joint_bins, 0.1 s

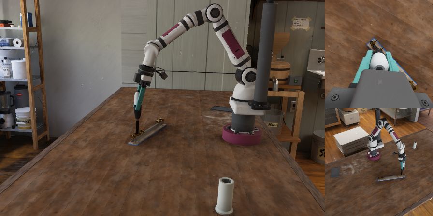R joints -12 28 99 -9 43 -22, 461 104 158, 24 7 -97, 37 -93 2, 30. Camera 251 1308 470, 8 -96 -25, -100 -9 2

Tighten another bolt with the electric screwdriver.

128 129 128 128 128 128 64
